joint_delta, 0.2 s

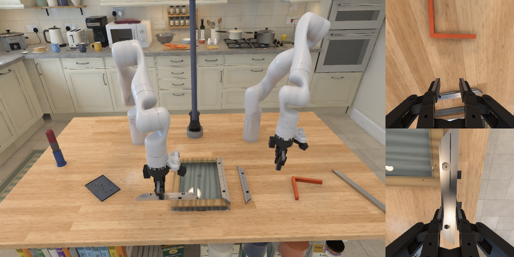R joints 17 45 -5 71 4 64 68, 603 -139 136, -1 0 -100, 100 0 -1, 23. L joints -37 33 -48 111 31 49 76, 449 351 134, 1 -2 -100, 98 -21 1, 38. Camera 1246 -21 798, -86 1 -52, 2 100 -2

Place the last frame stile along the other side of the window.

R551520499457500521451477 L463492543483475501431500
